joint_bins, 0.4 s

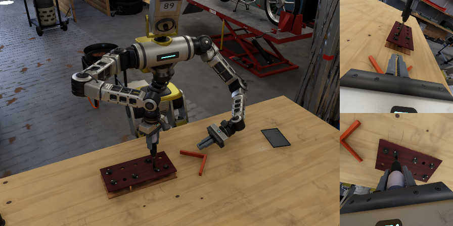R joints 95 50 -100 104 -87 84 23, 442 -220 947, -1 1 -100, 50 -87 -1, 34. L joints 35 33 -53 84 -65 53 -73, 444 12 855, 0 -94 -35, -99 -4 12, 6. Torso joints 418. Base. Camera 1428 -606 1794, -76 36 -55, 42 91 0

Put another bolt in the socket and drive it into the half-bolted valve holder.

128 127 128 128 128 128 128 57 123 95 136 106 137 127 88 4 127 128 128 128
